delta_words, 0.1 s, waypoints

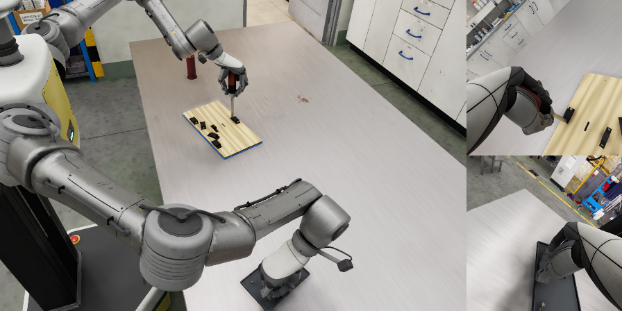R 106 788 380, 2 100 -3, -93 1 -37, 0, tips 19 44 122, 20 56 123, 7 48 70, -11 46 62. L -3 666 1076, -3 100 0, -100 -3 -5, 19, tips 15 -31 133, 26 -64 135, 7 -68 134, -11 -46 60. Base. Camera 794, 0 67 74, 100 0 0

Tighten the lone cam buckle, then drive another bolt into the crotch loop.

R down 1 tipaway 0 open 1t500504498i500496499m500500500r500500500 L up 1 tipaway 0 close 14t493473490i498509497m499515493r500501501 B500499500
